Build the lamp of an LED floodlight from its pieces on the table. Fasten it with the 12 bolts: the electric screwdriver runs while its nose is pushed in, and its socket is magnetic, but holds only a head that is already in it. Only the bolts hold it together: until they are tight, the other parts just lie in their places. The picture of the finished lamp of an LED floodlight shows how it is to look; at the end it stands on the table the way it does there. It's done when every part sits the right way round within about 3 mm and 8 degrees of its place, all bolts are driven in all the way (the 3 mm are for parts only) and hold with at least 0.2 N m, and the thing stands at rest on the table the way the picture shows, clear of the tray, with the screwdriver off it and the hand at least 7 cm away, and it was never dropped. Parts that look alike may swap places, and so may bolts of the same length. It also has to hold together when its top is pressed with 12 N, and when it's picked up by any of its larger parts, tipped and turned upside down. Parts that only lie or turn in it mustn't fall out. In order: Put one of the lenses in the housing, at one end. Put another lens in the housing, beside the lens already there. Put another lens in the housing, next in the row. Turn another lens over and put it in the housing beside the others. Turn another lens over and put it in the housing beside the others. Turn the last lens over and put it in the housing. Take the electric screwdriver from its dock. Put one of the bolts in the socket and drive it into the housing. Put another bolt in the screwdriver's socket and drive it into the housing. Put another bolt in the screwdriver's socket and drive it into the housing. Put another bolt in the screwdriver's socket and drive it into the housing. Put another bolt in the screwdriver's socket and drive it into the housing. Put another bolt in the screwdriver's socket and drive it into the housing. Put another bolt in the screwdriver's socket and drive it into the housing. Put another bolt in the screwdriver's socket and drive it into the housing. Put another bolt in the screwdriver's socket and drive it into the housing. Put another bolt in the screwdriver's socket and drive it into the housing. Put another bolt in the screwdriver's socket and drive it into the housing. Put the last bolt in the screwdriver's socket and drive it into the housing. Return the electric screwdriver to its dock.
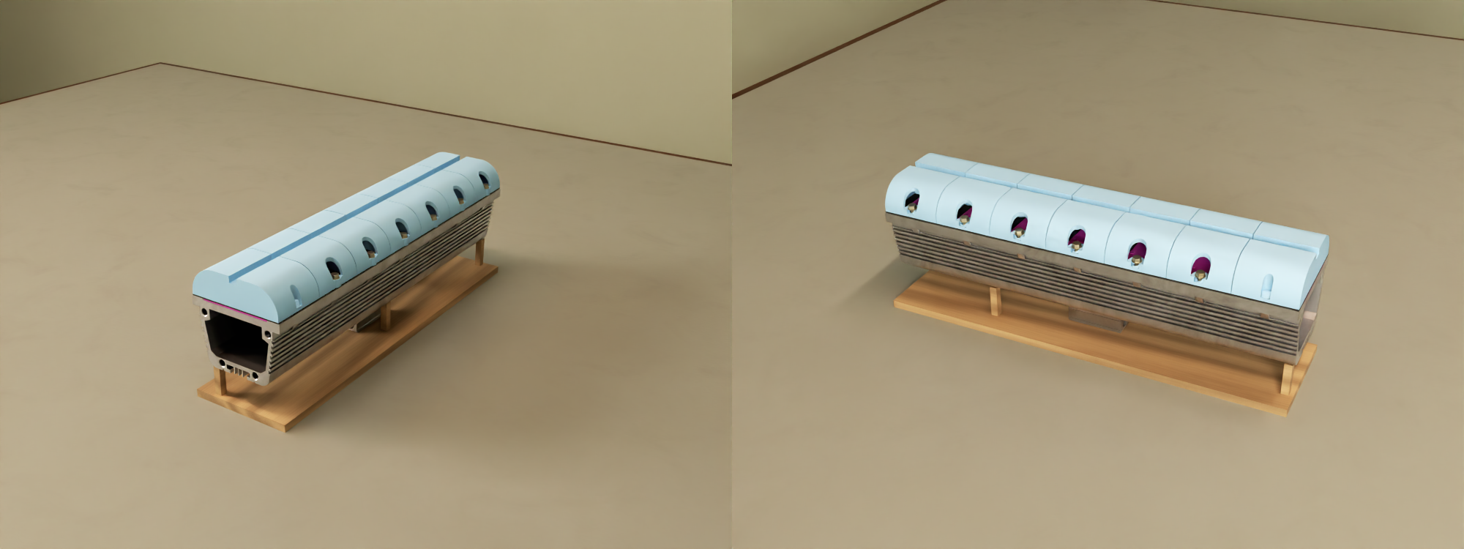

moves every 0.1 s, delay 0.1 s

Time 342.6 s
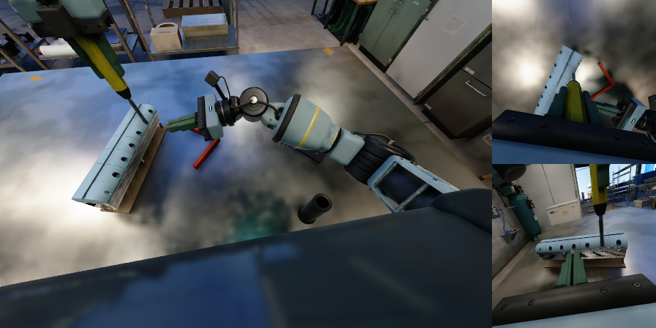C559 R453578322403516484484500599002e575581297 L427554339501600500599499516029e395516270

hold
hold
L500504500
hold
L500504500
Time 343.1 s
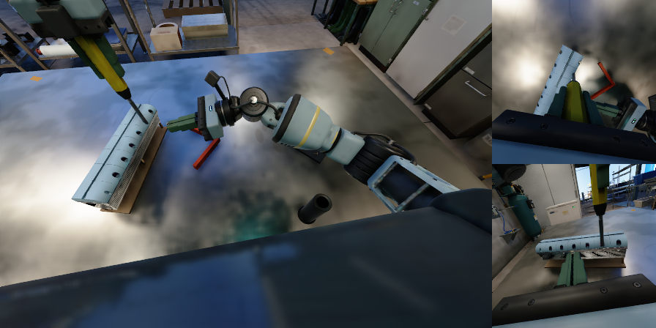C559 R453578322403516484484500599002e575581297 L427554339501600500599499516029e395516270

hold
hold
L500504501
hold
L500505500
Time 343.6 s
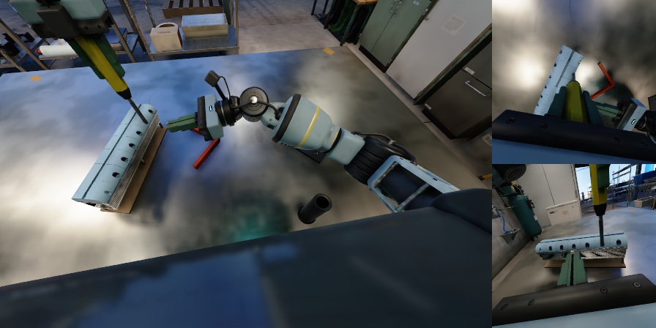C559 R453578322403516484484500599002e575581297 L427554339501600500599499517029e395516270

hold
hold
hold
hold
hold
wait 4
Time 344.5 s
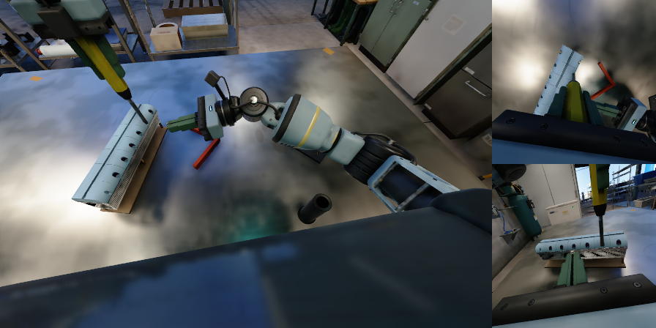C559 R453578322403516484484500599002e575581297 L427555339501600500599499516029e395516270

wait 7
L500503501
L500500500
L500495500
L499489500
R500500500 L500480500e506488499
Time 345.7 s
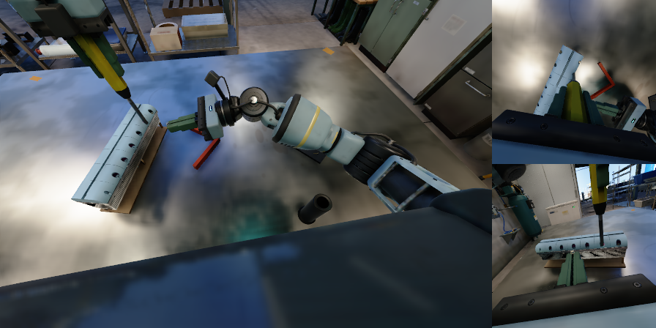C559 R453578322403516484484500599002e575580297 L427554338501600500599499516029e395515270

L502474499
L507475496
L515477492
L524480487
L533481482
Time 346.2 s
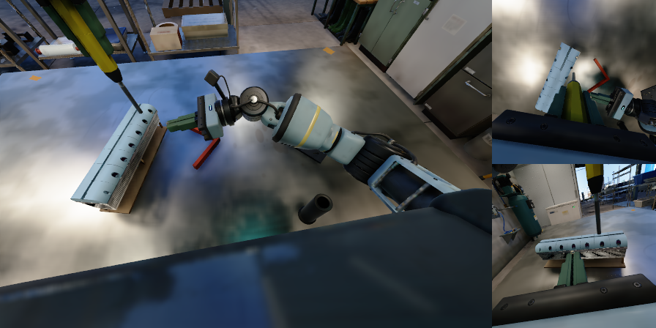C559 R453577322403516484484500599002e575580297 L431541336501600500599499516029e398509270

L537482480e508487499
L537484482
L531488485
L523494488
L514498492
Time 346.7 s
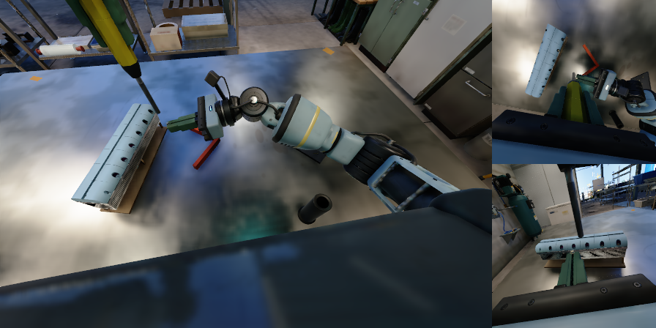C559 R453578322403516484484500599002e575581297 L449534326501600500599499516029e403504270

L507501496
hold
hold
L500499500
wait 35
L500499499
L501500496
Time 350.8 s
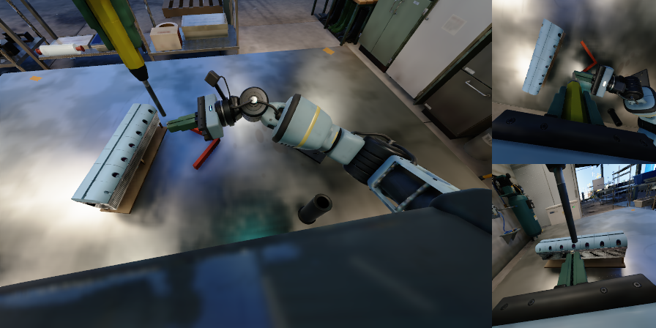C559 R453578322403516484484500599002e575581297 L452534325501600500599499516029e403504270

L502502493
L501505494e496499497
L500507497
L500507499
L500506500
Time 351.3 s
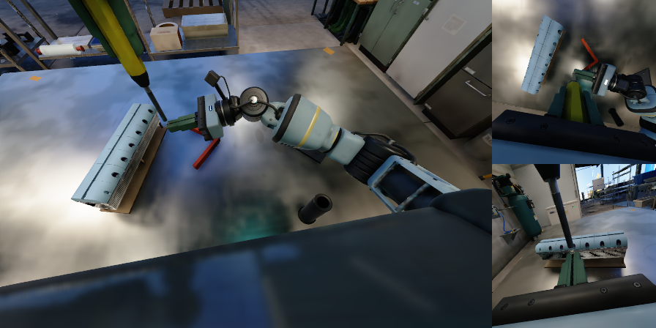C559 R453578322403516484484500599002e575580297 L452536323501600500599499516029e402504269

L500505500
L500504500
R500498500 L500504500
L501504500
L501504500
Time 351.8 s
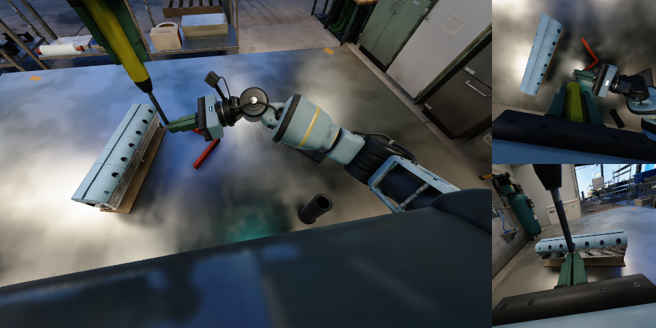C559 R453578322403517484484500599002e575580297 L452539323501600500599499516029e401505269

L500505500
hold
L500504500
hold
L500501500
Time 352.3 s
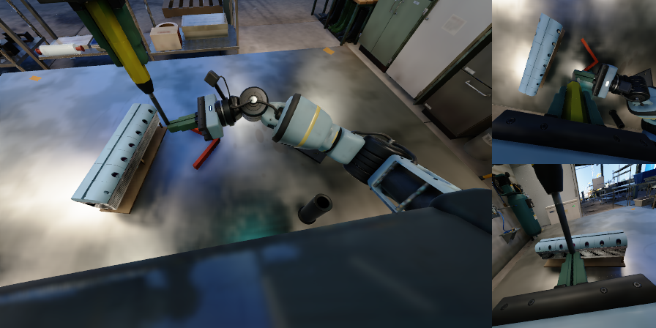C559 R453578322403517484484500599002e575580297 L453539323501600500599499516029e401505269

L500499500
L500498500
hold
L500500500
hold
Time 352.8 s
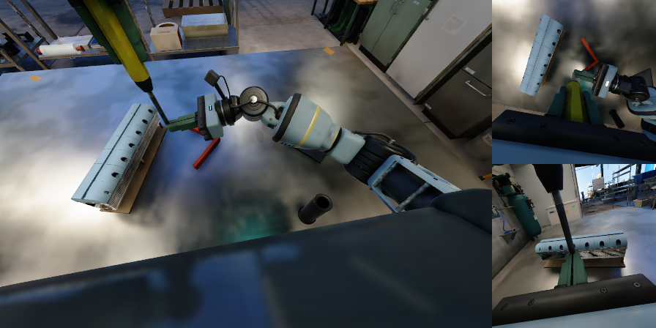C559 R453578322403517484484500599001e575580297 L453539323501600499599499516029e401505269

hold
hold
hold
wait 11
R500500500500500500514
R500500500500500500509
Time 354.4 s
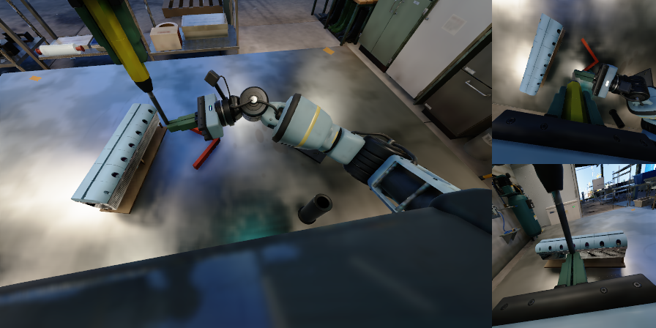C559 R453578322403517484484500599004e575580297 L453539323501600499599499516029e401505269

hold
hold
R501500500
R504500500 L498498499
R510501501502500499500 L495497500
R519503502505499497500 L488496503
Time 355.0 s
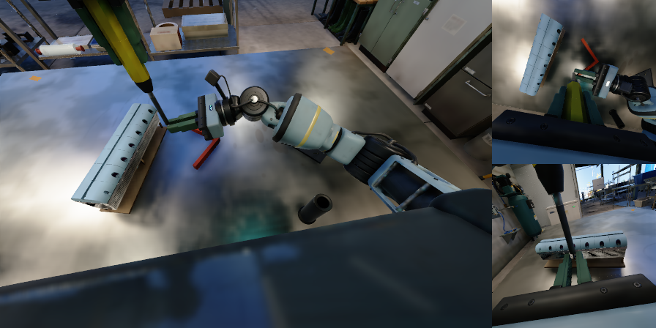C559 R454577322403516484484500599010e575580297 L452539323501600499599499516029e401505269

R528504503509497494500 L481496506
R538508504515495490500 L471499511
R546512505520494486500e536475503 L462502516e490504495
R552515508522492484500 L457502518
R554516510523490483500 L456501518
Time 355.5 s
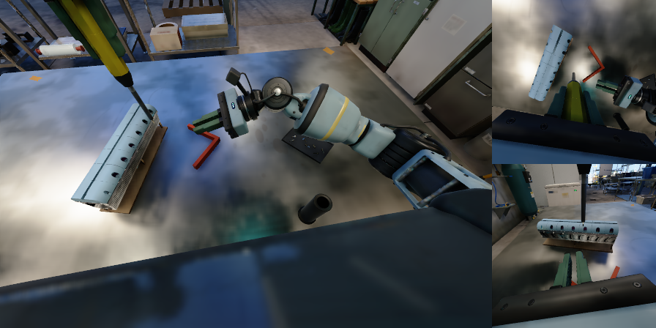C559 R471581324408535484476481595010e590573298 L439539328501600499599499516029e397507267

R555517509523488482500 L457505519
R554517508522486481500 L461508519
R553516507521485481500 L469508515
R552515507520484481500 L479507511e501502502
R553515507518482481500 L489504506
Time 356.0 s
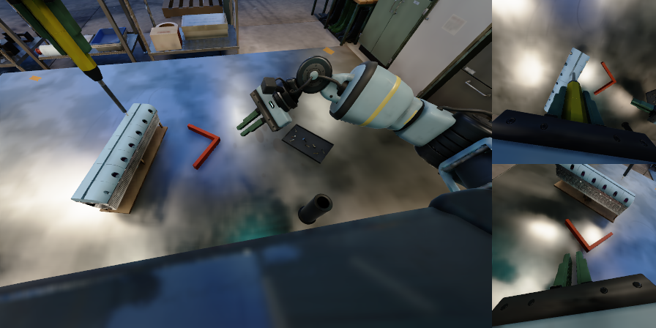C559 R501590328429569487446457573010e605562295 L418542338502600499599498516029e395511268

R553514508516481481500 L496503503
R554514508515480480500
R554513508514479480500e513484496
R554513506512478480500
R554513505510478480500
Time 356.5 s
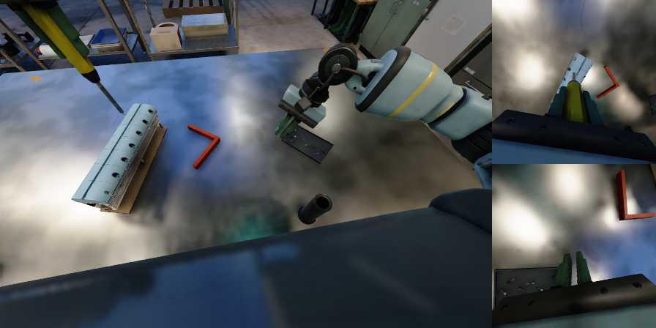C559 R530598332462592493412467534010e614553292 L414544340501600500599499516029e395511268

R550513505508479480500
R544512506507481482500
R534512505505486486500
R524512504503491491500
R513509503501495495500
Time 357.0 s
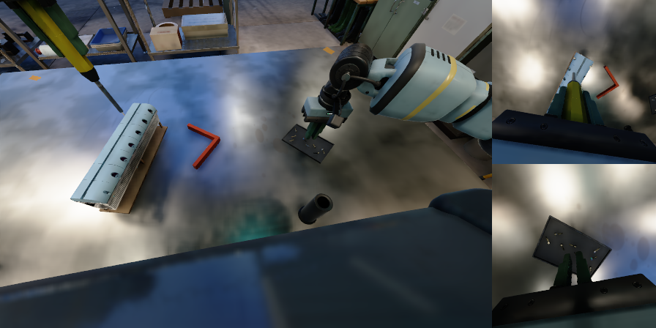C559 R555604335496600500400496496010e619550289 L415543339501600500599499516029e395511268

R505506501
R500503500
hold
hold
hold
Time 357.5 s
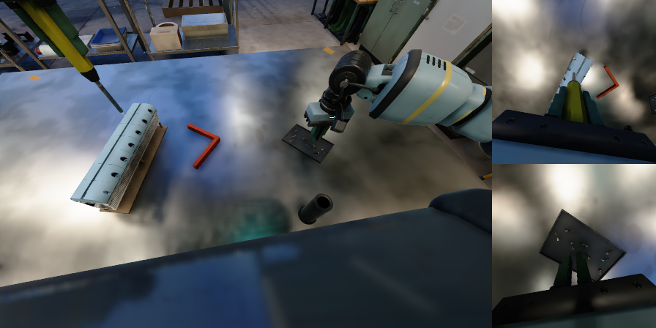C559 R559607336501600500400501492010e619550288 L415543339501600500599499516029e395511268

hold
hold
hold
hold
hold
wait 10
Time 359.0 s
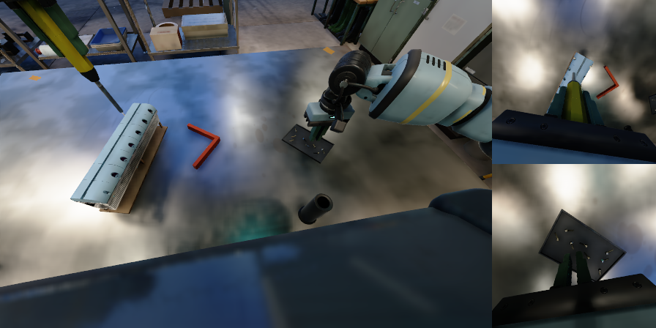C559 R559607336501600500400501492010e619550288 L415543339501600500599499516029e395511268

hold
hold
hold
hold
hold
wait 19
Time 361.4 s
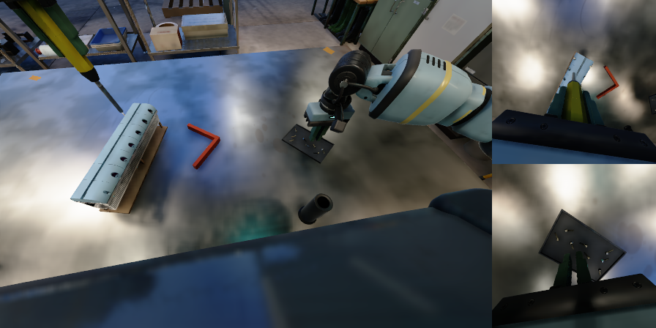C559 R559607336501600500400501492010e619550288 L415543339501600500599499516029e395511268

hold
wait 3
R500501498500498500500 L497499500
R500503495500496500500 L493500500
R501505494500495500500 L490502500
R501506494500496500500 L489504500
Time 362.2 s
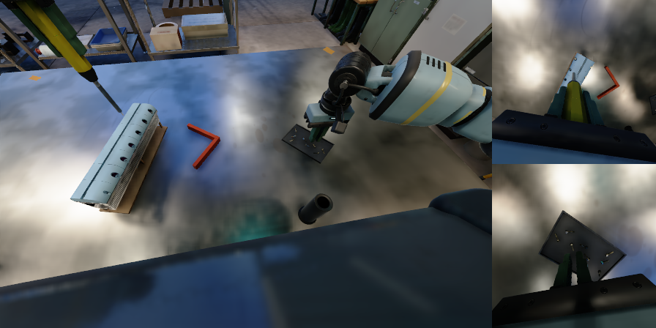C559 R559608335501600500401501489010e619551288 L413544340501600500599499516029e395511268

R500506496500498500500 L491506500
R500506499 L495508500
R500505500 L498508501
R501504500 L500507501e499500499
R500504500 L501505501
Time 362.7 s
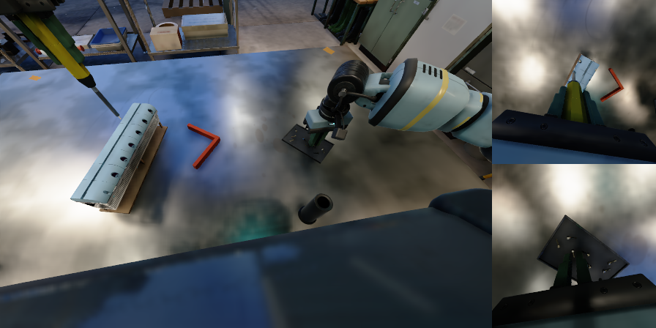C559 R559611333501600500401501485010e620552287 L409548340501600500599499516029e393514267

R500502500 L500502500
L500501499
L501501500
hold
L501500500
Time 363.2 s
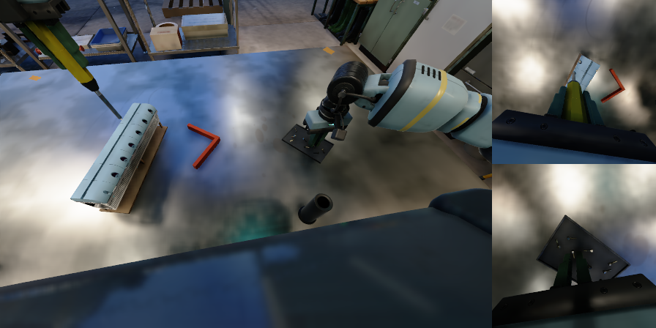C559 R559611333501600500401501485010e620552287 L409550340501600500599499516029e392514267

hold
L500500500
L500500500
R500501500500499500496 L500501500
hold
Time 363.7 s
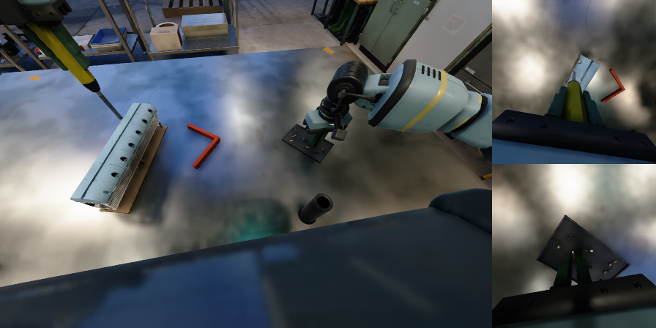C559 R559611333501600500401501485010e620552287 L410550340501600500599499516029e392514267

R501501500500500500497
hold
hold
hold
hold
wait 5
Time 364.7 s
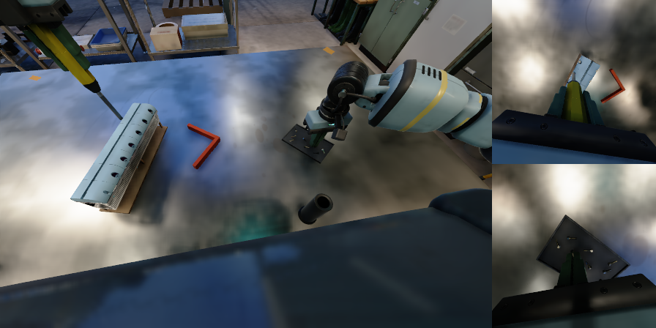C559 R559611333500600500401500485002e620552287 L410551340501600500599499516029e392514267

R501500500 L500499500
R501497500 L500501500
R499492500500501501500 L500503501
R493487499499503503500e499493501 L500503501
R484485497498507506500 L500503500
R472485496497511510500 L500504500
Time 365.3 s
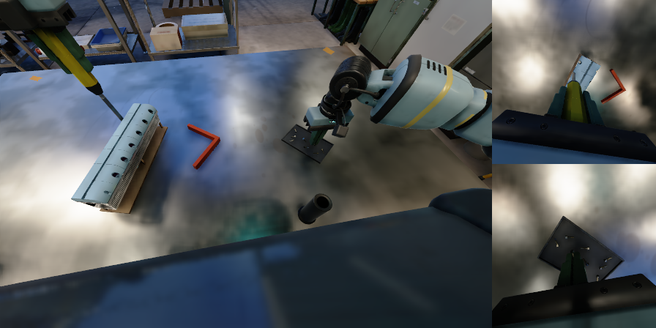C559 R557608333497600499401497488002e620551287 L410553340501600500599499516029e392516267

R462487494495515513500 L501505500
R453487495493519516500
R449487495491521518500 L500504501
R447487495490522519500e489507507 L500504500
R447487495488521519500
